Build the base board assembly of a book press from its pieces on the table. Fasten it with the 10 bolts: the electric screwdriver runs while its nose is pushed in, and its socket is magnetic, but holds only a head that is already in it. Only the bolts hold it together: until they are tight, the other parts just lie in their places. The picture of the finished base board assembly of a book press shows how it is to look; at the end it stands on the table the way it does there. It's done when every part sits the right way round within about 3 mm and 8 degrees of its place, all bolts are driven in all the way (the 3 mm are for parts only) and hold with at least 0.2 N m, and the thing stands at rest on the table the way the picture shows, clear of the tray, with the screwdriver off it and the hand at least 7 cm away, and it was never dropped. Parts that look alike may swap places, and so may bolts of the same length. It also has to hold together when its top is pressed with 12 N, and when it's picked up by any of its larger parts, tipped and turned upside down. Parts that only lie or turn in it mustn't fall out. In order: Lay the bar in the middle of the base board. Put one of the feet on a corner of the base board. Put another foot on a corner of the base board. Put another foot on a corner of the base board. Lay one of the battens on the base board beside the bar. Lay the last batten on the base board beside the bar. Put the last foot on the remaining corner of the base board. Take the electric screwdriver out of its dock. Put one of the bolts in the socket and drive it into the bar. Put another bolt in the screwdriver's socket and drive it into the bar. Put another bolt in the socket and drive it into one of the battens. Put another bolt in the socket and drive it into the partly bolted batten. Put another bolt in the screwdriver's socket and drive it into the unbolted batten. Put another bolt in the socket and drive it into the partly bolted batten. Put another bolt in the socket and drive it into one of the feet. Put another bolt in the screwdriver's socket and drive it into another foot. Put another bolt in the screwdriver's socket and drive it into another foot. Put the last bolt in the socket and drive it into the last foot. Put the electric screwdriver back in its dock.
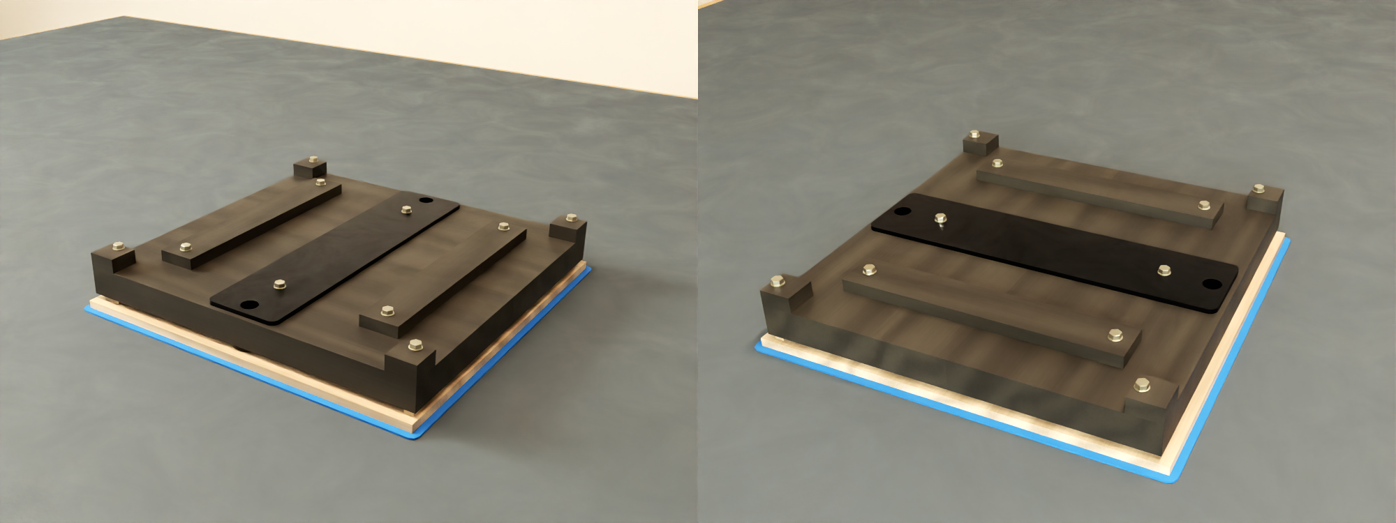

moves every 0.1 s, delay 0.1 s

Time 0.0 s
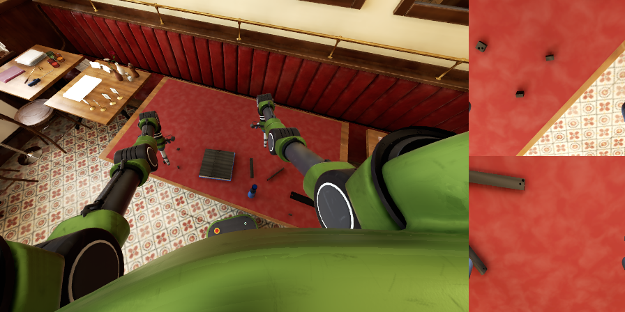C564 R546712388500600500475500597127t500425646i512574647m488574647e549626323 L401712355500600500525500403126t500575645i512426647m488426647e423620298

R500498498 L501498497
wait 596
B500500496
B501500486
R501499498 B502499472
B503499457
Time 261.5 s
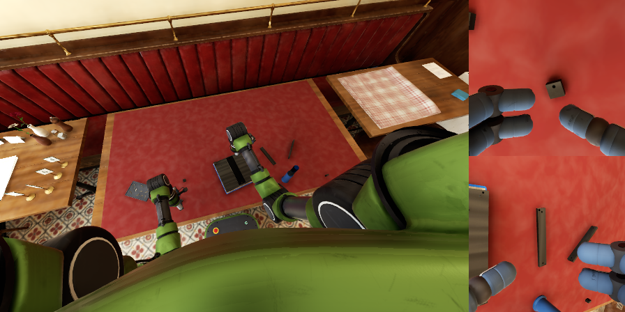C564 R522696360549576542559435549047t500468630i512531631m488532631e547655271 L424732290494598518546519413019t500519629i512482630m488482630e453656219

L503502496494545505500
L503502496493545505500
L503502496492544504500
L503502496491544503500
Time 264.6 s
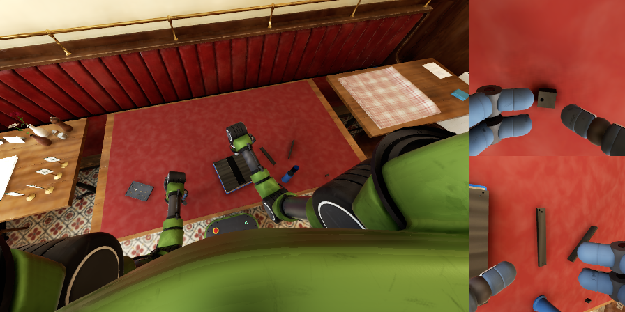C564 R522696360549576542559435549047t500468630i512531631m488532631e547655271 L424738289501600500444501417021t500519630i512482630m488482630e449656223

L498517501
hold
L500505499
hold
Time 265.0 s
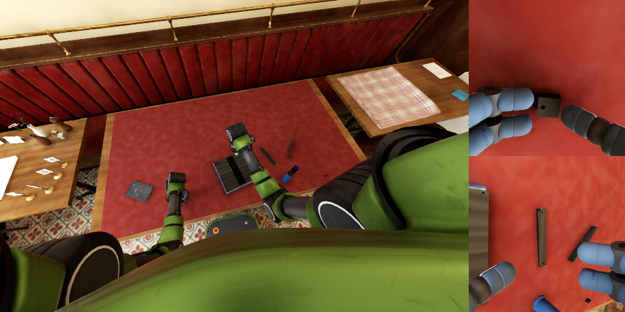C564 R522696360549576542559435549047t500468630i512531631m488532631e547655271 L423744290501600500444501417021t500519630i512482630m488482630e449656226

Lt500495500i500505500m500505500
hold
Lt500495500
Lt500495500i500505500m500505500
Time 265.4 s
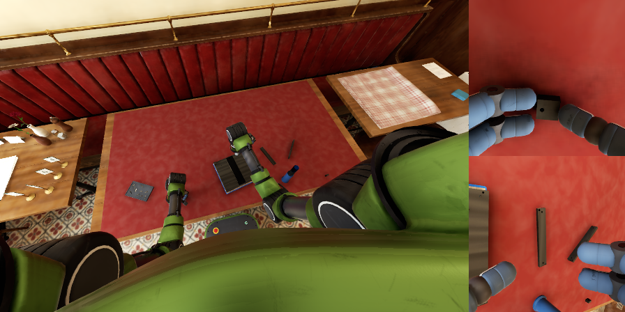C564 R522696360549576542559435549047t500468630i512531631m488532631e547655271 L423745290501600500444501417015t500516630i512485630m488485630e449656226

Lt500499499i500500501m500500501
Lt500497498i500502499m500502499
hold
Lt500496498i500503498m500503498
hold
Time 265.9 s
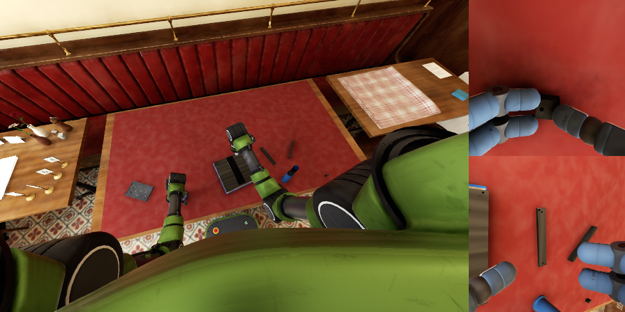C564 R522696360549576542559435549047t500468630i512531631m488532631e547655271 L423745290501600500444501417009t500513628i512487630m488486631e449656226

Lt500497499
Lt500497499i500503499m500504499
Li500504498m500504498
Lt500496498
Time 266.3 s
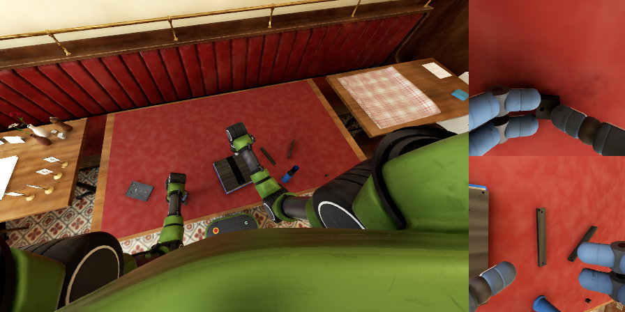C564 R522696360549576542559435549047t500468630i512531631m488532631e547655271 L423744290501600500444500417008t500512628i512487630m488487631e449656226

L500497499i500505498m500505498
L500492499t500495498
L500485499501500500500t500494497m500506497
L500478500t500493496i500506497
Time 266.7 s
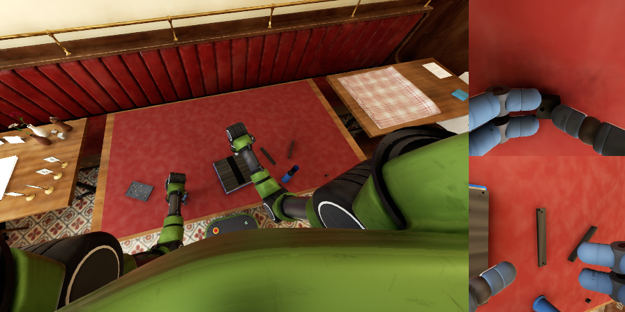C564 R522696360549576542559435549047t500468630i512531631m488532631e547655271 L423743290501600500444501417008t500512629i512487630m488487631e449656225

L501473500m500506497
L501471500
L501470499
L500473499
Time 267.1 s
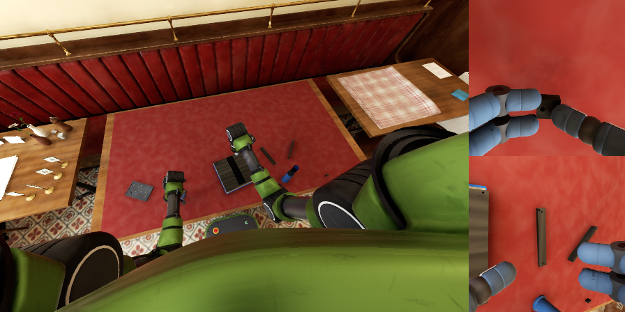C564 R522696360549576542559435549047t500468630i512531631m488532631e547655271 L423734290501600501444501417008t500512629i512487630m488487631e450656223

L500480499
hold
hold
hold
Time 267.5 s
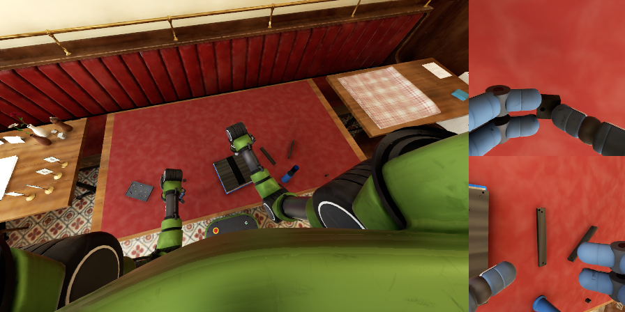C564 R522696360549576542559435549047t500468630i512531631m488532631e547655271 L423730290501600501444501417008t500512629i512487630m488487631e450656221

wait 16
L503499500502499501500
L510495501507496503500
L521493502512491503500
L538493505515484501500
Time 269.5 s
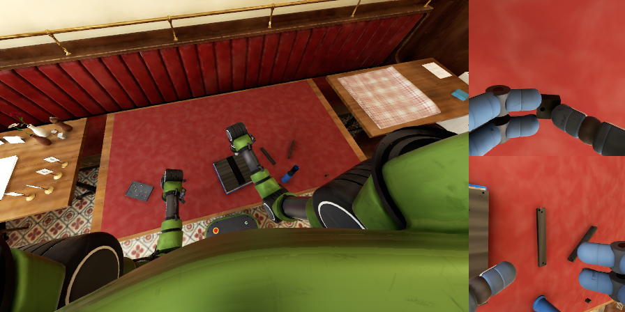C564 R522696360549576542559435549047t500468630i512531631m488532631e547655271 L424729290499600504446503416008t500512629i512487630m488487631e450656220

L552496509514478498500
L561499511513474494500
L566501513510472491500
L567502512507472489500
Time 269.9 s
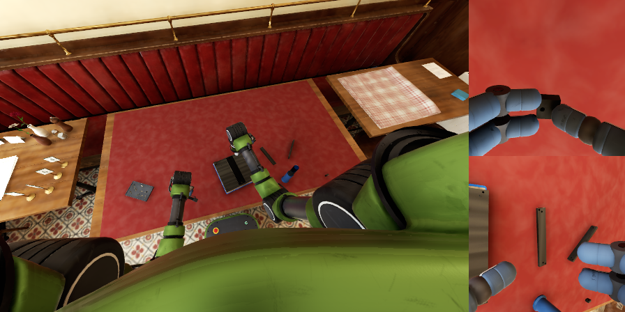C564 R522696361549576542559435549047t500468630i512531631m488532631e547655271 L441728295498598520469518407008t500512629i512487630m488487631e448655215

L567502512503472487500
L567502512499472487500
L567502513495471488500
L568503514491471490500
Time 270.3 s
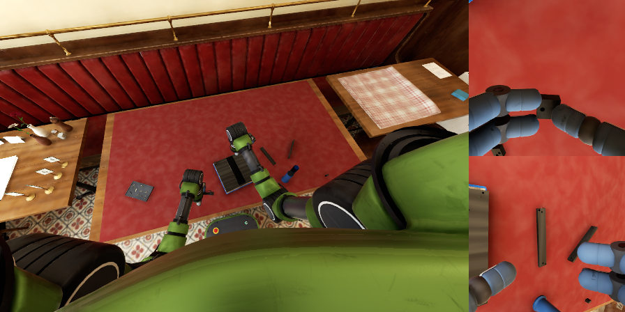C564 R522696360549576542559435549047t500468630i512531631m488532631e547655271 L459729298502597523497523403008t500512629i512487630m488487630e447656218

L569504515489471493500
L569505515488472495500
L564506514487474498500
L549510510487479500500
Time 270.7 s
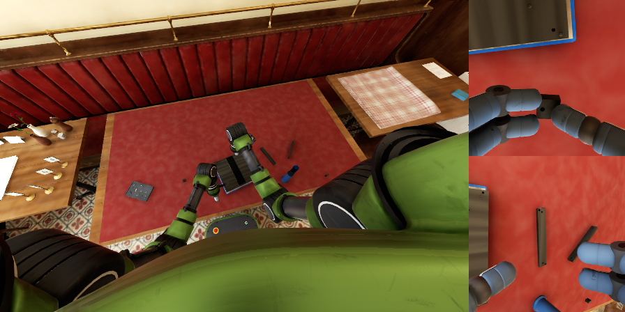C564 R522696360549576542559435549047t500468630i512531631m488532631e547655271 L480730303503599513527512405008t500512629i512487630m488487630e449656230

L533511507488485502500
L517509503491491502500
hold
hold
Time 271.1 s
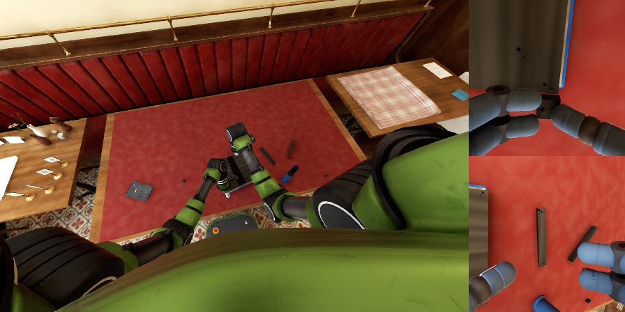C564 R522696360549576542559435549047t500468630i512531631m488532631e547655270 L490734305500600501542501409008t500512629i512487630m488487630e453655242

hold
hold
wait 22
L501500500
L504504502499499499500
